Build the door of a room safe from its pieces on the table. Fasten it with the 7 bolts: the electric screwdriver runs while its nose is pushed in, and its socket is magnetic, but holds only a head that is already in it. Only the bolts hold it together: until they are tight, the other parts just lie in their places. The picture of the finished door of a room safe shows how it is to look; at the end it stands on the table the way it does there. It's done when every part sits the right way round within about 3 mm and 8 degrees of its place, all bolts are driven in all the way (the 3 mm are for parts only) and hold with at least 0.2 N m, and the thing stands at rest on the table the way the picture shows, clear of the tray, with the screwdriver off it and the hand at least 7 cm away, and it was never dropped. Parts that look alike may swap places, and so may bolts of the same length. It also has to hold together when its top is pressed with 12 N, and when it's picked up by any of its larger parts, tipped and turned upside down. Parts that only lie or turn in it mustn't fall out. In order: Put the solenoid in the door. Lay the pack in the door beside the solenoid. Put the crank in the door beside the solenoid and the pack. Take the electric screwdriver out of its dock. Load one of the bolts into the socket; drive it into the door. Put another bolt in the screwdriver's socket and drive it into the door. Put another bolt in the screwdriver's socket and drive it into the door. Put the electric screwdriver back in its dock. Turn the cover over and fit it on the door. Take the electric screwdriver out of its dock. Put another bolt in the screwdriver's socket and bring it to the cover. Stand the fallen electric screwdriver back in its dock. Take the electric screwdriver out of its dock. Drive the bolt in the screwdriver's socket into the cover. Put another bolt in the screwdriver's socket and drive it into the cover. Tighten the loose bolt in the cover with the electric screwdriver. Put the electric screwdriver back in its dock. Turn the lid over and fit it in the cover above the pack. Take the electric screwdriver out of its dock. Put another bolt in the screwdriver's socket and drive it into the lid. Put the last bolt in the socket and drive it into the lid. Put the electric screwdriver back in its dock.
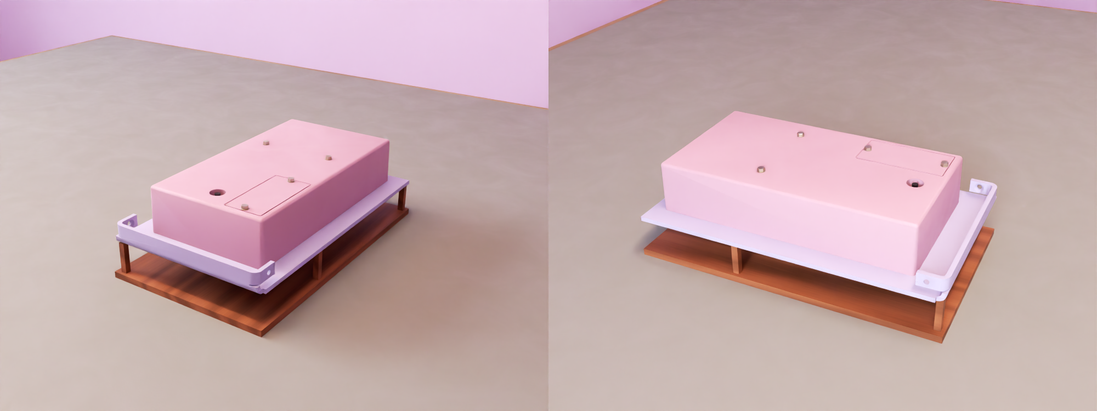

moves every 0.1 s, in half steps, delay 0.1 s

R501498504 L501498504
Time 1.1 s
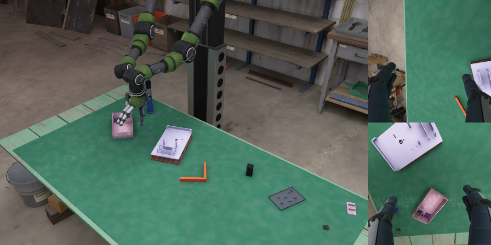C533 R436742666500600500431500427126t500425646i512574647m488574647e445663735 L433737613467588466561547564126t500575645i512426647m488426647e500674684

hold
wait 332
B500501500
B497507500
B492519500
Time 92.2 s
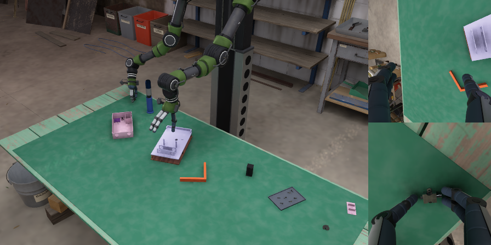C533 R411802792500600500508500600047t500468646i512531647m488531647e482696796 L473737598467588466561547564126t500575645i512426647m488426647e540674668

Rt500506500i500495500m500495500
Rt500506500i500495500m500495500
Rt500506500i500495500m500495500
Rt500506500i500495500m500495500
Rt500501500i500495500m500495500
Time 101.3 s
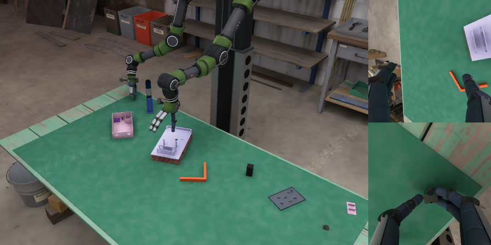C533 R411793792500600500508500600025t500478645i512520646m488521646e488697794 L473737598467588466561547564126t500575645i512426647m488426647e540674668

R504374503
R505370505
R506370503
R504372503
R502376500
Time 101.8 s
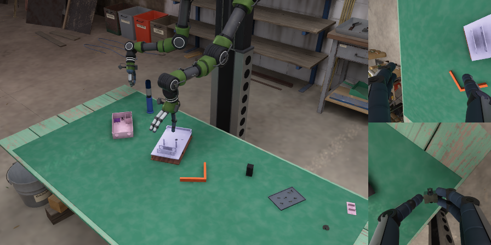C533 R412769792499600500508500600025t500478645i512520646m488521646e497699792 L473737598467588466561547564126t500575645i512426647m488426647e540674668

R500390500
R500408498
R502432498
R502450500
hold
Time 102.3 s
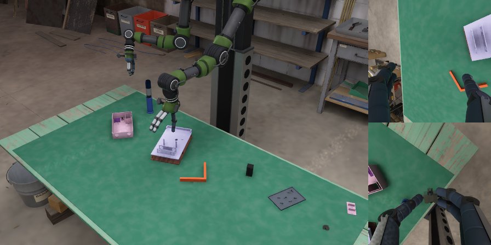C533 R412751792500600500508500600025t500478645i512520646m488521646e498699792 L473737598467588466561547564126t500575645i512426647m488426647e540674668

R502484502
hold
hold
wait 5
R502500500
R502506500 L502506500e498504498
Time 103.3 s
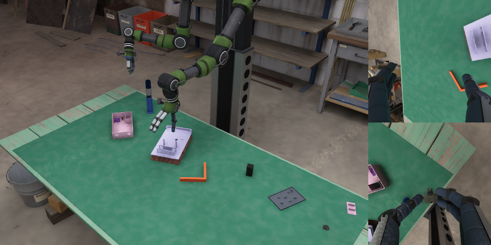C533 R411750792500600500508500600025t500478645i512520646m488521646e498699792 L473737598467588466561547564126t500575645i512426647m488426647e540674668

R502518500e498520500 L502518500e498516498
R502532500e498536500 L502534500e498532498
R502548500e498550500 L502548500e498548498
R502560500e498564500 L502560500e498562498
R502572500e498576500 L502572502e498574498
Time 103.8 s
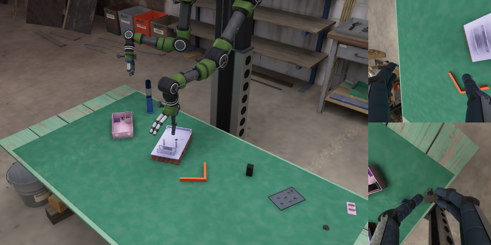C533 R411758792500600500508500600025t500478645i512520646m488521646e498705792 L473745598467588466561548564126t500575645i512426647m488426647e540680668

R504582501e498586500 L504582503e498584498
R504590501e498598500 L504590503e498594498
R504594501e498608500 L504594501e496606497
R502596500e498620500 L502596500e497614495
R502594500e496628501 L502596498e495622495
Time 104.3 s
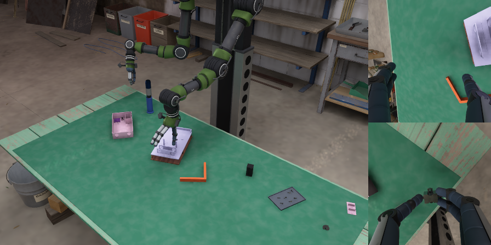C533 R412774792500600500508500600025t500478645i512520646m488521646e498718792 L473761598466587465560549563126t500575645i512426647m488426647e541694669

R502590500e496636501 L500592498e495628495
R502582500e496638501 L500584498e493630493
R502572500e498638502 L500574498e493628493
R502560500e498632502 L498562498e493622493
R502546500e496622501 L498548498e491612492
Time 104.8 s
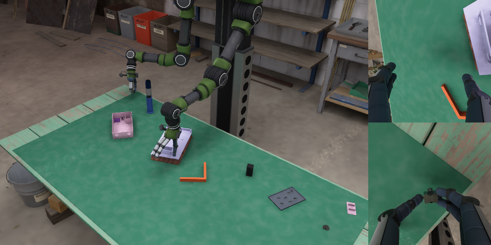C533 R412790792500600500508500600025t500478645i512520646m488521646e498730792 L473778598466587464560550563126t500575645i512426647m488426647e541707669

R502532500e496606501 L498532498e491596492
Re496586501 L498516498e491576492
Re496566501 Le493556493
hold
hold
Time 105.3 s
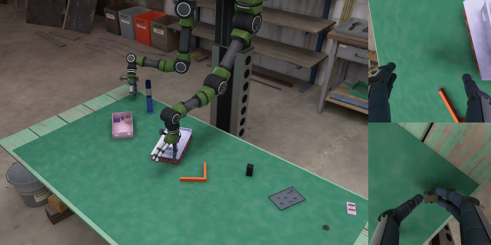C533 R412795792500600500508500600025t500478645i512520646m488521646e498743792 L473782598467588466561548564126t500575645i512426647m488426647e541718668

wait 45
Rm500486495
hold
hold
hold
R499496496500498502500 L510496502500496502500t500492500i500508500m500508500
R491492484503490505500 L526488503501490506500t500488500i500512500m500512500
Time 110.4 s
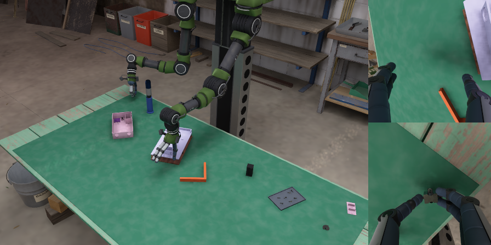C533 R412795792500600500508500600025t500478645i512520646m488521646e498743792 L473782598467588466561548564126t500575646i512426647m488426647e540719668

R481488468508480510500 L550480505503482515500t500489500i500511500m500511500
R470482454512468512500t500516495 L574472507504472521500t500489500i500511500m500511500
R461480442513460517500 L592468508505464527500t500489500i500511500m500511500
R454478437515456517500 L602468510507460530500t500489500i500511500m500511500
R455478435515454519500 L606470511507458532500t500489500i500511500m500511500
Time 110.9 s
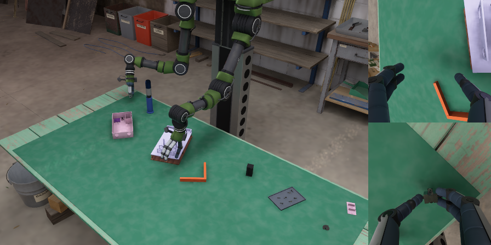C533 R406792785492600506491494599025t500478645i512520646m488520646e494743792 L484778599463585462544552573093t500556646i512446647m488446647e553729675

R454480437515454519500 L608474511509458532500t500489500i500511500m500511500
R454480437513452519500 L608478509507458532500t500489500i500511500m500511500
R456482439513452517500 L610482509507458532500t500489500i500511500m500511500
R456482437513452517500 L612486510507458532500t500499500i500501500m500501500
R461482436513452517500 L614490512507458532500t500491498i500507499m500507499
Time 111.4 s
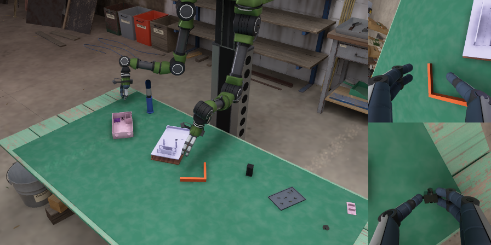C533 R396788771476597511460480589025t500478645i512520646m488520646e487742789 L507773600457578454506554584061t500539646i512462647m488462647e569738686

R461480432511452516500 L614494512507458532500t500482496i500514498m500514498
R466480431511452516500 L614498512507456532500t500475494i500520496m500520496
R466480429511452516500 L613502514507456532500t500481495i500517497m500517497
R472482428512450514500 L613504514507456532500t500511503i500493502m500493502
R476482427512450514500 L613508516507458532500
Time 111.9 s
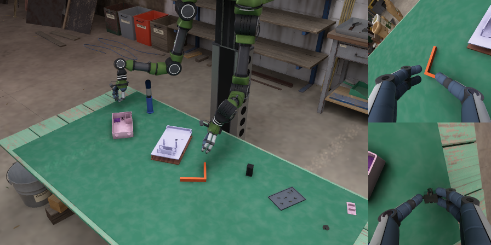C533 R389785759464593510438468572025t500478645i512520646m488520646e481740785 L526772602456571445474548584019t500516640i512480644m488480644e581742700

R482482428510450514500 L613510514507458532500
R485482426510450514500 L614514512507458532500
R489482427510450514500 L614518510507456532500
R493484426510450512500 L614522510507456532500
R499482425510450512500 L612524512507456532500
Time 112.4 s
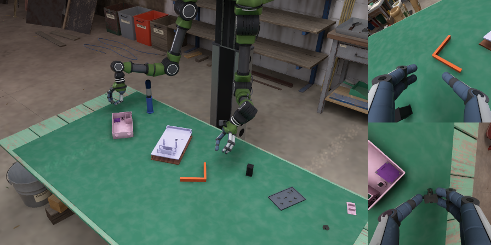C533 R385782743452588501420456542025t500478645i512520646m488520646e477739780 L550775604459564435439534572050t500534645i512467647m488467647e584744714

R505484426510450512500 L610528511507456532500
R509484426510450512500 L605532513507458530500
R511486425510450512500 L603538512507458530500
R515486427510450510500 L600540512507458530500
R519488428510450510500 L594542511505458529500
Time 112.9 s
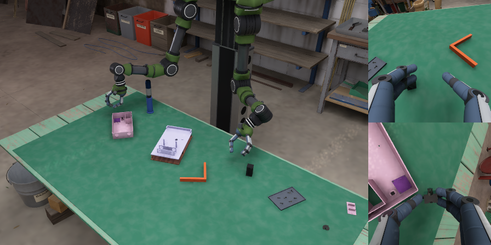C533 R386779729447584491415449513025t500478645i512520646m488520646e475738775 L569780606465560428418517555050t500534645i512467647m488467647e583743721

R521488429508450510500 L583538511506462525500
R525488427508448510500 L570534508504470521500
R527488428509448508500 L552526507503478515500
R531488430511448508500 L536516504502484511500
R533490431511450508500 L520508503
